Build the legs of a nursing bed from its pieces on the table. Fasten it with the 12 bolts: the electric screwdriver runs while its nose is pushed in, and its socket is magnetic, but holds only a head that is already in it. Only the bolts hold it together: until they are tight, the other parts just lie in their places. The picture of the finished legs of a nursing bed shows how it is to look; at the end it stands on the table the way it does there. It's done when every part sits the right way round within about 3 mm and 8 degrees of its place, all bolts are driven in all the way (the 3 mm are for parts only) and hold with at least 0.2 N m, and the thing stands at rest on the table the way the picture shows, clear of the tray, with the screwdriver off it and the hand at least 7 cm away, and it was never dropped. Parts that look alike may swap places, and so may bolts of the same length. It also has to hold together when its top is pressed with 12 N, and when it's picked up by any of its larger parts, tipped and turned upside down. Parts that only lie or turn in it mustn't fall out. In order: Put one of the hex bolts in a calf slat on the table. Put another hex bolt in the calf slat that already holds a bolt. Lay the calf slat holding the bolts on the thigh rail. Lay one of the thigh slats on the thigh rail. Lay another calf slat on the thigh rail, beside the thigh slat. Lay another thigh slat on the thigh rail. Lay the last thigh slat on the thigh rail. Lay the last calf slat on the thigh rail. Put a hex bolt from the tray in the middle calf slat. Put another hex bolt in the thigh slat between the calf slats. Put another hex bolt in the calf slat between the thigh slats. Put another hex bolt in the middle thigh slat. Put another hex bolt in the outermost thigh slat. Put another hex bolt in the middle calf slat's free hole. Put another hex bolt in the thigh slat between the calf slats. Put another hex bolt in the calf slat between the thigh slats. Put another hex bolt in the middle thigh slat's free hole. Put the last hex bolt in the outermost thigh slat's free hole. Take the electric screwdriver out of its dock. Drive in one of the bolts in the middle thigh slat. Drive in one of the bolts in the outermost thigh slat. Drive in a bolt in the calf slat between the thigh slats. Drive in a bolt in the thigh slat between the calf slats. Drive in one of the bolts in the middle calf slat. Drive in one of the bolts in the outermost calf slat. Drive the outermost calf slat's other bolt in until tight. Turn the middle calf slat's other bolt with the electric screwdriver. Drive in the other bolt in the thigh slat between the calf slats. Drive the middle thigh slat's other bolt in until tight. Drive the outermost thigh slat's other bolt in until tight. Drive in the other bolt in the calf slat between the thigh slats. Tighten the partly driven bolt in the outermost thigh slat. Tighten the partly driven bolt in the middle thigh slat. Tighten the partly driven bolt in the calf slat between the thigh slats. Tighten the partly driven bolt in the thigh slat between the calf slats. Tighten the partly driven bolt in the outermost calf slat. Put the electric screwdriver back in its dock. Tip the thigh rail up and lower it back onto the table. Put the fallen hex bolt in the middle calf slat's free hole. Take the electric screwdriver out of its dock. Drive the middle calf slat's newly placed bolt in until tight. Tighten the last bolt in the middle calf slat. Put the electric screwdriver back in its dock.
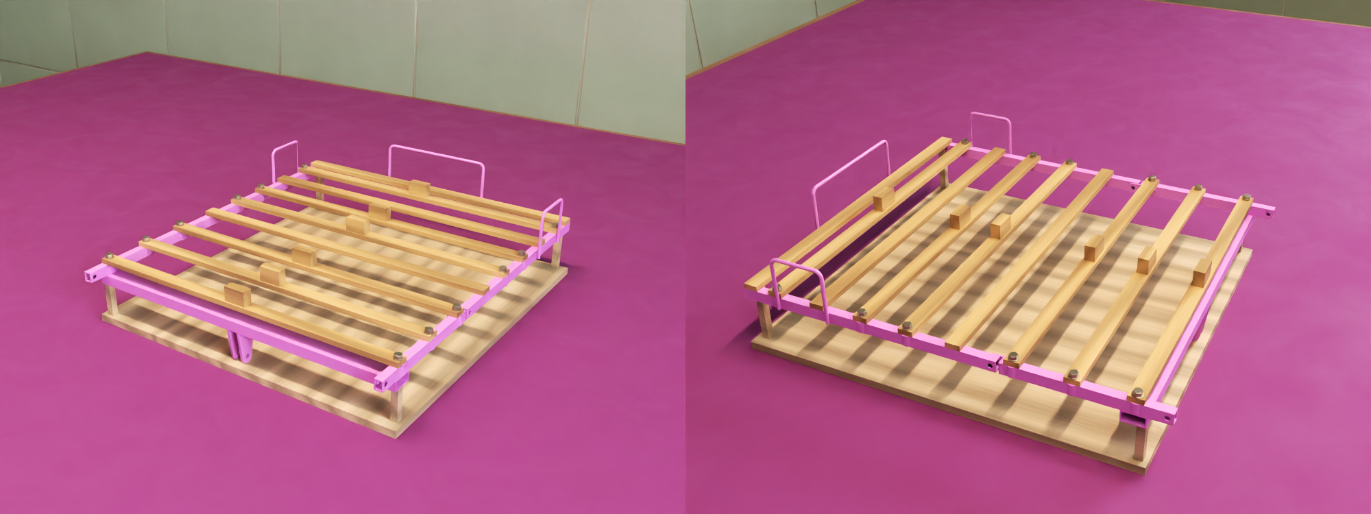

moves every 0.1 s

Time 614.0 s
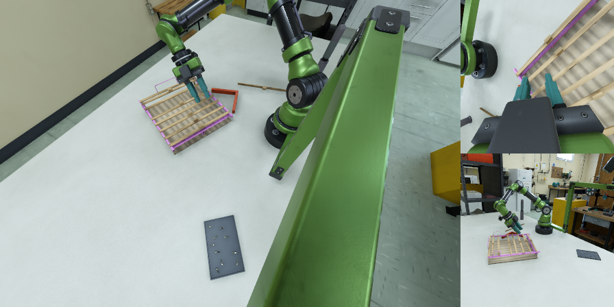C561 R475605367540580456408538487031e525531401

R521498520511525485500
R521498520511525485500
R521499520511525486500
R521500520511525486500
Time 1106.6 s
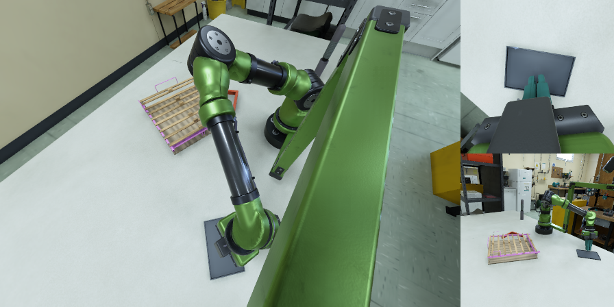C561 R498623248478596485444500583006e491542327

R499500504500469500500
R499500504500468500500e493506519
R500500505500468500500
R500500505500469500500
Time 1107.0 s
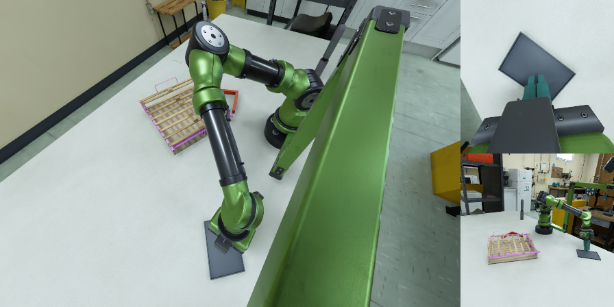C561 R498623250487597477412500548006e489543335

R499501505500470500500
R499501505500470500500e494510514
R500501505500469500500
R500501506500468500500
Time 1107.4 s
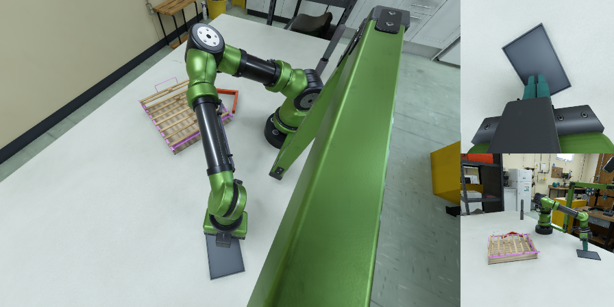C561 R498623252498597474400500505006e486546341

R499502506500468500500
R499502506500468500500e495511506
R499503507500468500500
R499503507500469500500
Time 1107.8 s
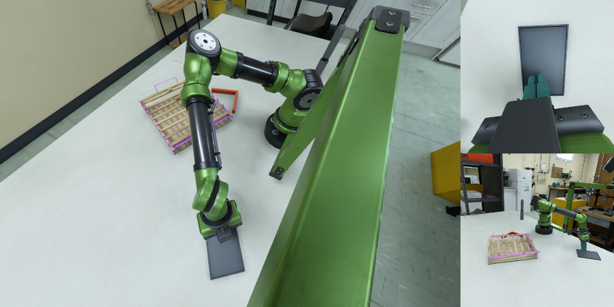C561 R497624255511597477409500460006e484550343

R499504506500472500500
R500505504500479500500
R500505502500487500500
R500504501500494501500
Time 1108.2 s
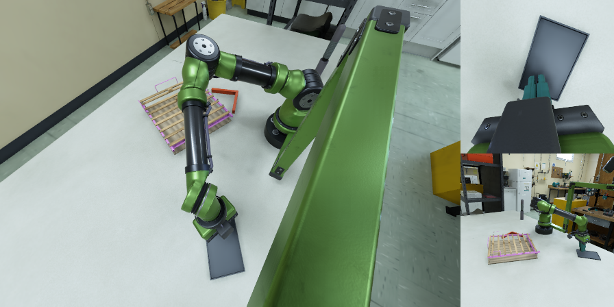C561 R497626257518597481426501433006e484552343

R500503501e498505501
R500503500
R500504500
R500505500
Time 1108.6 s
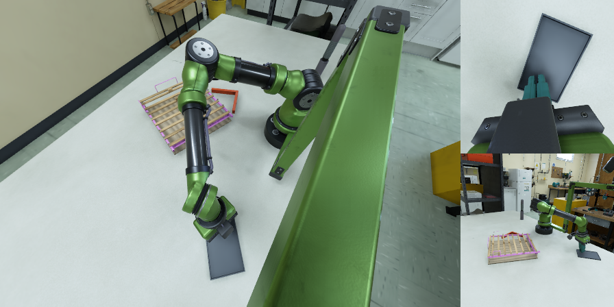C561 R497628257517597481427500432006e483554343

R500505500
R500504499
R500502499500500500505
R499501500
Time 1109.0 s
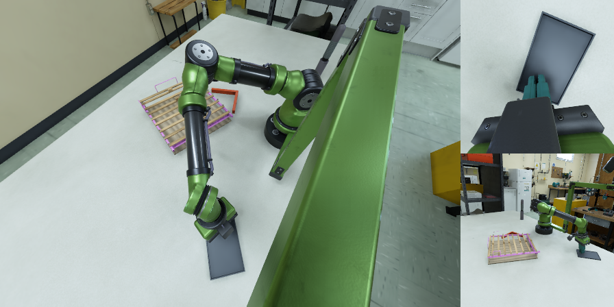C561 R497629257517597481427500432006e483555343

hold
hold
hold
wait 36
R500498500499500499500
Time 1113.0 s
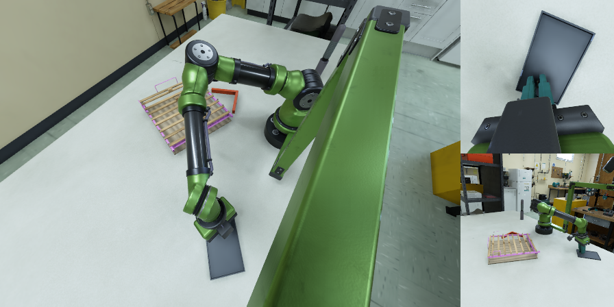C561 R497629257517597481427500432011e483555343

R501496500497500497500
R501494500493500493500
R500493500487500488500
R499492501482501484500
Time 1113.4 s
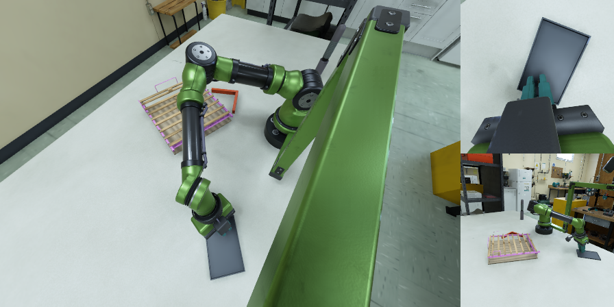C561 R497627257527592472427500432011e482560349

R499492501480501482500
R499493501479501481500e500553536
R499494501479501481500
R499495501483501484500
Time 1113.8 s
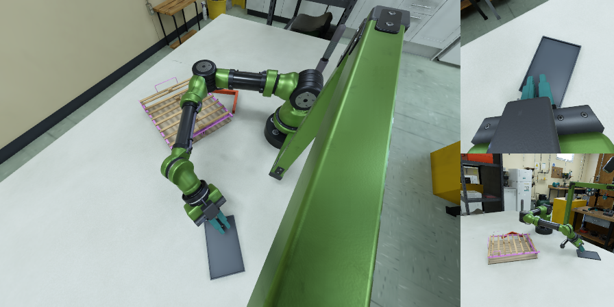C561 R497624257549569446426500433011e482580365

R499497501488501490500
R500498501494500495500
R500500500498500498500
hold
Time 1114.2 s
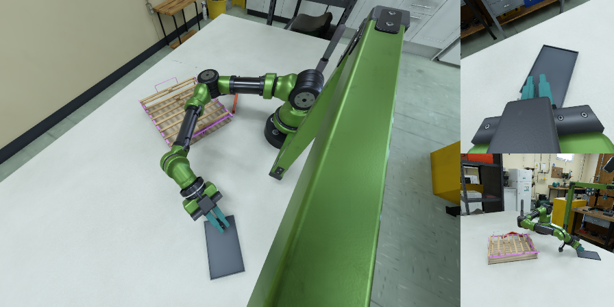C561 R497623258555557439426500433011e483588368

hold
R500500500
hold
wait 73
R500502500
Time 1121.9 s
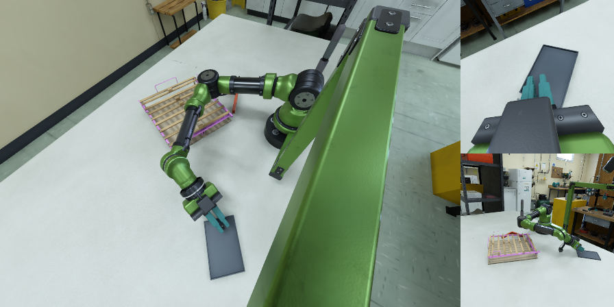C561 R497623257555557439425500433011e483588368

R500504500
R500505500
R500506499
R499506499
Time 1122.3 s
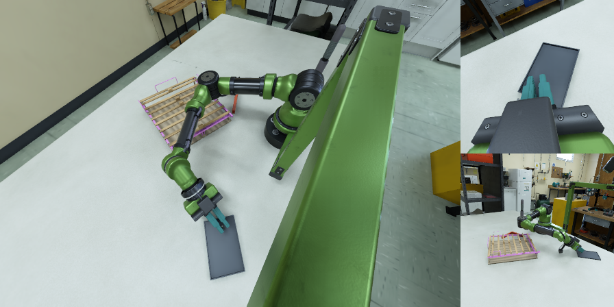C561 R497625257555557439425500433011e483589368

R499505500
R500504500
R500503500
hold
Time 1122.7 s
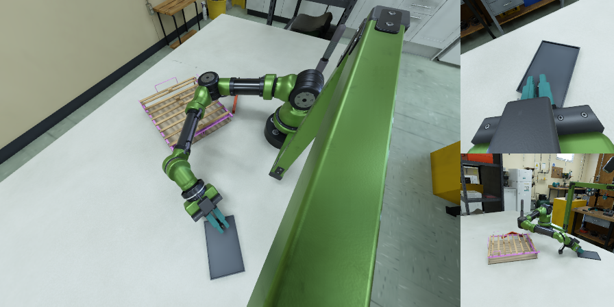C561 R496627257555557439425500433011e483590368

R500501500
R500500500500500500497
R500500500
hold
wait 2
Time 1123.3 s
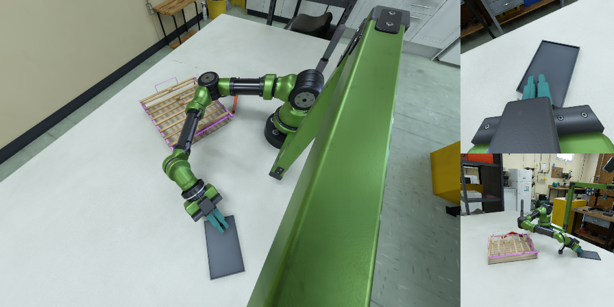C561 R496627257555557439425500433007e483590368

R500500500500500500497
hold
hold
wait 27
R501496500
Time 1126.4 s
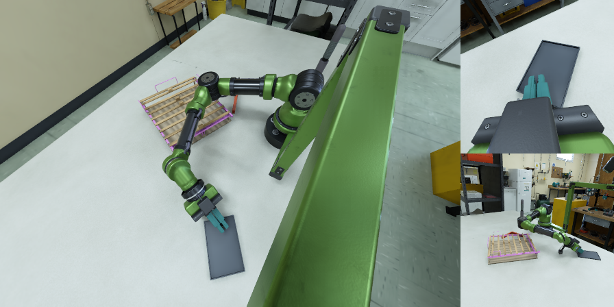C561 R496627257555557439425500433006e483590368

R501491501501500500500
R503486507506501498500
R506483515512503496500e499479505
R508484526519505493500
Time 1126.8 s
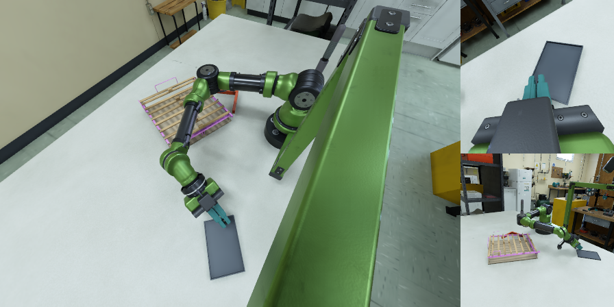C561 R498621262555562445424511436006e483584369

R509486535525506491500
R508489539527507490500
R505490540527509491500
R503491541526511492500e509468513
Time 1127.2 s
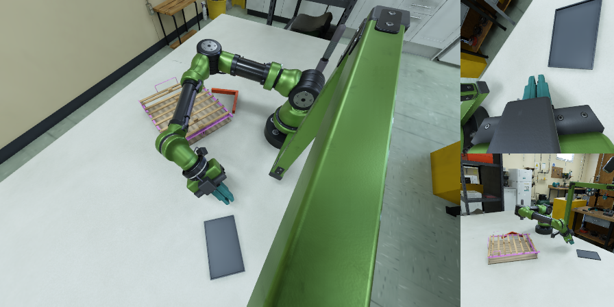C561 R501616278558573464420542457006e485568374

R501491543527513492500
R500492544526514492500
R498494543525514493500
R497494544524516494500e516475516
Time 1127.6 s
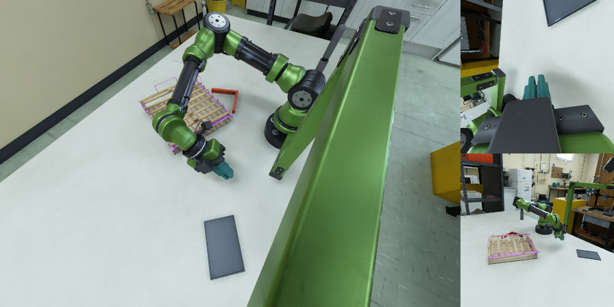C561 R501613296560577479420560494006e490555380

R495494545524518495500
R496494544523519495500
R497495541521518495500
R497496540521519496500
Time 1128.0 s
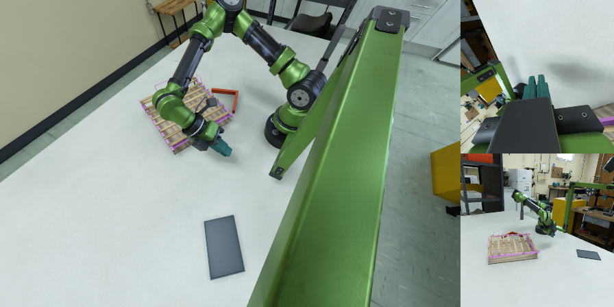C561 R499610315560579487428561535006e499545387

R495496541521521497500e522479512
R494497541521523498500
R495497541520524498500
R497497537518524498500
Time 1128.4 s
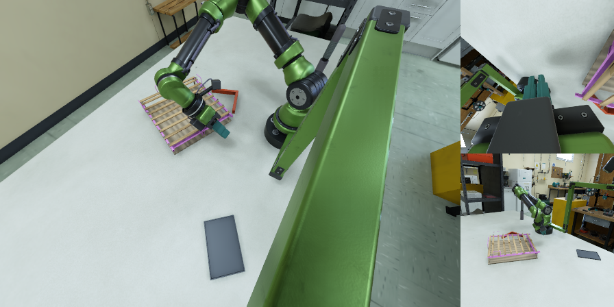C561 R497609332559580490450546573006e509536392

R498498533516524499500e523485508
R497498532516524499500
R497497533516525500500
R498498531514525500500
